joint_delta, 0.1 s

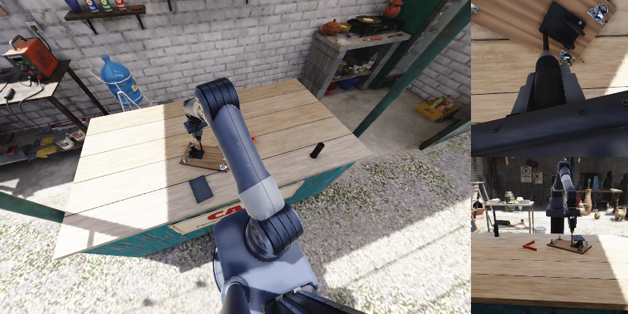R joints -13 60 61 1 47 -5, 664 147 936, 20 7 -98, -29 96 1, 32. Torso joints 590. Base. Camera 10 132 1604, 54 -18 -82, -31 -95 0

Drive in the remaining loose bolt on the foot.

R500504499500497499468 B500500500
